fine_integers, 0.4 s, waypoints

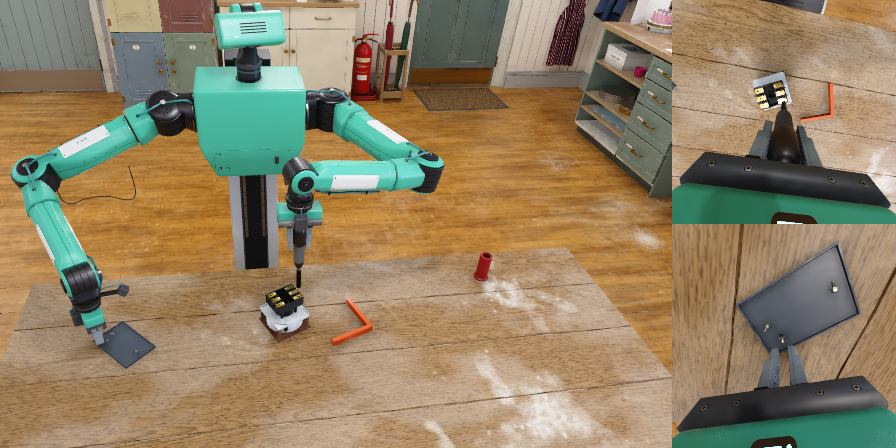R 546 -446 34, -1 0 -100, 91 42 0, 13. L 526 100 296, -1 0 -100, 0 100 0, 34. Base. Camera 1636 -33 1166, -80 16 -58, 16 99 5
54570,-44630,3353,-16859,-26431,15,1330,52616,9979,29561,22,-31307,-48,3420,0,0,0

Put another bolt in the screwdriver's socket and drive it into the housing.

54432,-44401,3275,-16887,-26453,15,1330,52591,9996,29663,22,-31320,-58,2484,3,-5,-3
